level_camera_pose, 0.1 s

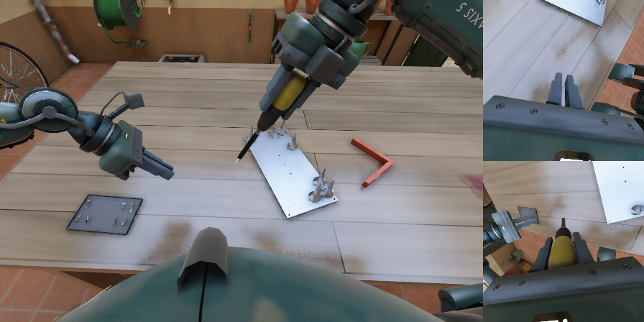R 60 208 306, -47 88 -5, 88 47 11, 35. L -160 353 282, 59 81 8, 34 -16 -93, 7. Base. Camera 481, 0 75 66, 100 0 0
R515552326453588495588547511035 L460588321559581508534484407007 B500500500

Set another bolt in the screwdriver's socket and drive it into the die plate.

R528553326467594496593534512001 L453592319548588506552478418009
